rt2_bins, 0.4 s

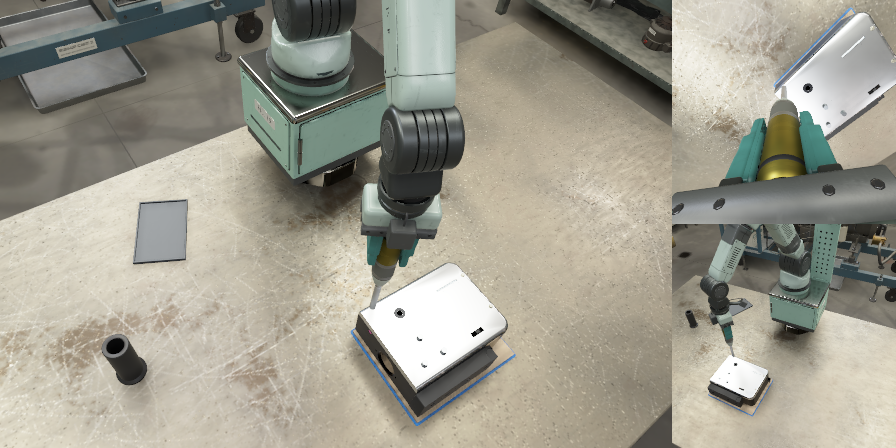R 406 -165 241, 0 0 -100, 59 81 0, 34. Camera 662 -489 829, -46 40 -80, 57 82 8

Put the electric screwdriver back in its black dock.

0 128 128 131 128 128 128 192
